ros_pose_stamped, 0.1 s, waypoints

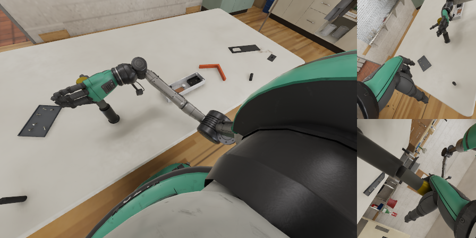R 519 75 175, 64 77 -8, -77 64 0, 96, tips 15 -12 123, 21 102 125, 4 106 125, -13 106 121, -28 104 102. L 401 410 317, 0 0 -100, -77 64 0, 71, tips 15 12 123, 15 -106 124, 6 -43 74, -10 -40 66, -22 -39 60. Base. Head -34 54. Camera 122 -40 495, 36 -32 -87, -55 -83 8
right_pose: {position: {x: 0.5189, y: 0.0746, z: 0.1753}, orientation: {x: -0.312, y: 0.667, z: 0.288, w: 0.613}}
right_gripper: {position: 0.0960}
right_thumb: {thumb_x: 0.0150, thumb_y: -0.0122, thumb_z: 0.1230}
right_index: {index_x: 0.0209, index_y: 0.1020, index_z: 0.1254}
right_middle: {middle_x: 0.0043, middle_y: 0.1064, middle_z: 0.1249}
right_ring: {ring_x: -0.0129, ring_y: 0.1063, ring_z: 0.1215}
right_little: {little_x: -0.0277, little_y: 0.1045, little_z: 0.1021}
left_pose: {position: {x: 0.4013, y: 0.4103, z: 0.3167}, orientation: {x: 0.425, y: -0.905, z: -0.001, w: 0.001}}
left_gripper: {position: 0.0714}
left_thumb: {thumb_x: 0.0148, thumb_y: 0.0120, thumb_z: 0.1231}
left_index: {index_x: 0.0154, index_y: -0.1057, index_z: 0.1237}
left_middle: {middle_x: 0.0063, middle_y: -0.0431, middle_z: 0.0743}
left_ring: {ring_x: -0.0097, ring_y: -0.0403, ring_z: 0.0660}
left_little: {little_x: -0.0216, little_y: -0.0393, little_z: 0.0596}
base: {forward: 0.0000, left: 0.0000, turn_left: 0.000}
head: {pan: -0.585, tilt: 0.943}

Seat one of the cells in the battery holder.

right_pose: {position: {x: 0.5089, y: 0.0625, z: 0.1766}, orientation: {x: -0.316, y: 0.663, z: 0.285, w: 0.616}}
right_thumb: {thumb_x: 0.0149, thumb_y: -0.0124, thumb_z: 0.1233}
right_index: {index_x: 0.0214, index_y: 0.1051, index_z: 0.1246}
right_middle: {middle_x: 0.0043, middle_y: 0.1067, middle_z: 0.1249}
right_ring: {ring_x: -0.0129, ring_y: 0.1065, ring_z: 0.1214}
right_little: {little_x: -0.0276, little_y: 0.1047, little_z: 0.1021}
left_pose: {position: {x: 0.4093, y: 0.4157, z: 0.3138}, orientation: {x: 0.406, y: -0.914, z: 0.006, w: -0.011}}
left_gripper: {position: 0.0697}
left_thumb: {thumb_x: 0.0148, thumb_y: 0.0105, thumb_z: 0.1236}
left_index: {index_x: 0.0154, index_y: -0.1037, index_z: 0.1242}
left_middle: {middle_x: 0.0063, middle_y: -0.0432, middle_z: 0.0744}
left_ring: {ring_x: -0.0097, ring_y: -0.0403, ring_z: 0.0661}
left_little: {little_x: -0.0214, little_y: -0.0393, little_z: 0.0590}
head: {pan: -0.584, tilt: 0.943}
